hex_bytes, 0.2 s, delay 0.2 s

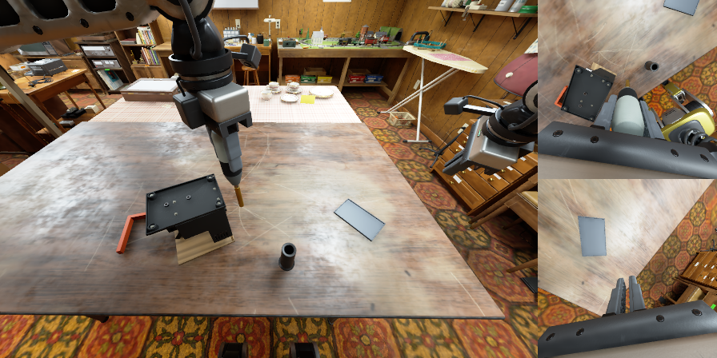R 422 278 307, 16 94 30, 54 -34 77, 8. L -71 198 244, 5 100 0, 64 -3 -76, 37. Base. Head 0 46. Camera 563, 0 72 70, 100 0 0

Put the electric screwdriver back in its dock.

800800800800800800EB789C9E09288407C47AFC16800800800800800
